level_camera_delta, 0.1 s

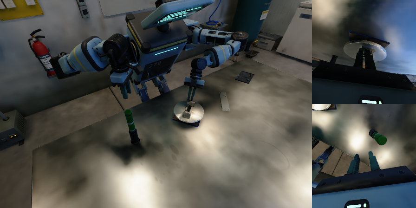R -150 408 519, 0 100 0, -22 0 -97, 28. L 176 605 692, -24 82 -52, 93 4 -38, 8. Base. Camera 674, -4 68 73, 100 5 0

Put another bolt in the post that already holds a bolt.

L500502500500500500492
